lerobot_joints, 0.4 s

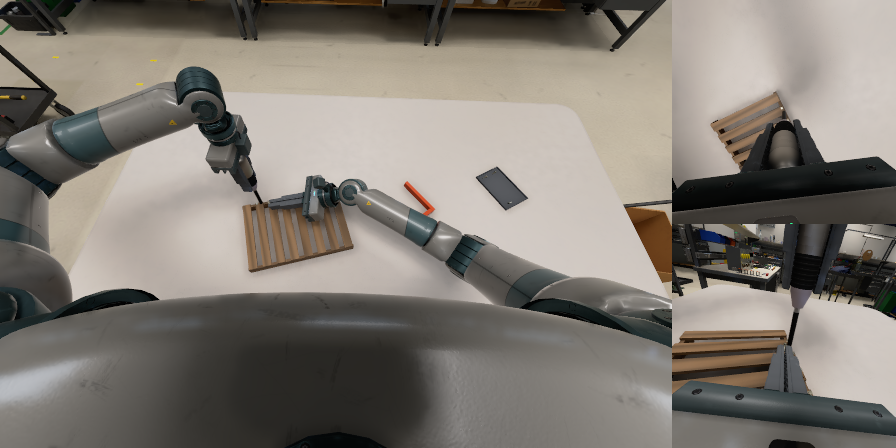R joints 28 14 -62 90 -98 37 -56, 483 204 46, 3 93 -36, 100 -3 0, 2. L joints 60 50 -69 122 -108 97 -24, 495 249 155, 1 0 -100, 100 -3 1, 36. Torso joints 768. Base. Camera 114 2 710, 42 1 -91, 2 -100 0
{"right_j1.pos": 28.1, "right_j2.pos": 14.1, "right_j3.pos": -61.6, "right_j4.pos": 89.7, "right_j5.pos": -98.4, "right_j6.pos": 36.9, "right_j7.pos": -56.1, "right_grip.pos": 2, "left_j1.pos": 59.7, "left_j2.pos": 49.7, "left_j3.pos": -69.1, "left_j4.pos": 122.2, "left_j5.pos": -108.3, "left_j6.pos": 97.4, "left_j7.pos": -24.0, "left_grip.pos": 28, "t1.pos": 767.9, "forward.pos": 0.0, "left.pos": 0.0, "turn_left.pos": 0.0}

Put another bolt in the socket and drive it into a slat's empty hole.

{"right_j1.pos": 28.2, "right_j2.pos": 14.1, "right_j3.pos": -61.8, "right_j4.pos": 89.5, "right_j5.pos": -98.7, "right_j6.pos": 37.0, "right_j7.pos": -55.8, "right_grip.pos": 3, "left_j1.pos": 60.0, "left_j2.pos": 49.9, "left_j3.pos": -68.9, "left_j4.pos": 122.4, "left_j5.pos": -107.7, "left_j6.pos": 97.8, "left_j7.pos": -23.9, "left_grip.pos": 0, "t1.pos": 767.4, "forward.pos": 0.0, "left.pos": 0.0, "turn_left.pos": 0.0}
